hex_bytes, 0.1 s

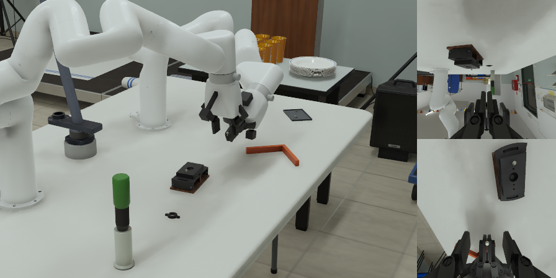R 59 629 1649, 7 99 11, -84 0 55, 54. L 81 657 1684, -49 47 -74, 84 1 -55, 2. Camera 786, 1 37 93, 100 -2 0

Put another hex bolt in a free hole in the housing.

800800800800800800D7E800800800800800800FFF
